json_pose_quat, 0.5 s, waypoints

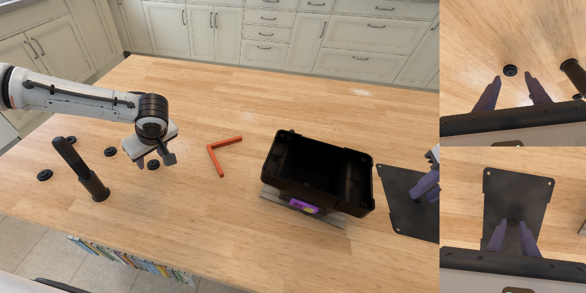R 576 -440 32, -1 0 -100, 2 100 0, 30. L 488 329 51, 21 37 -91, -86 50 0, 58. Base. Head 15 47. Camera 147 21 543, 66 18 -73, 26 -97 0
{"right": {"position": [0.576, -0.440, 0.032], "rotation": [0.005, -0.008, -1.000, 0.000], "gripper": 0.030}, "left": {"position": [0.488, 0.329, 0.051], "rotation": [0.189, -0.486, 0.847, 0.108], "gripper": 0.058}, "base": [0.000, 0.000, 0.000], "head": [0.261, 0.820]}

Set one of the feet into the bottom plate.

{"right": {"position": [0.576, -0.440, 0.015], "rotation": [0.003, -0.008, -1.000, 0.000]}}
